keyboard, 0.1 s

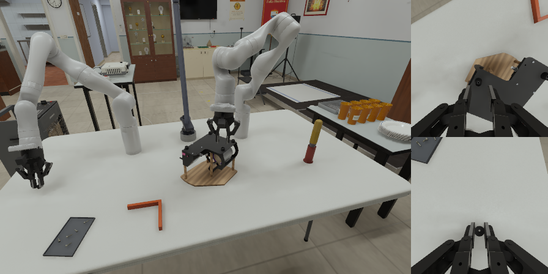R -724 592 685, 15 87 -48, -96 2 -27, 16. L 67 422 750, -1 100 -3, -98 -1 18, 30. Camera 1410, -1 49 87, 100 1 0

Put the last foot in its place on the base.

R> d10 r10 s3 i1 l4 x16 L> a10 r12 s6 k3 q1 j2
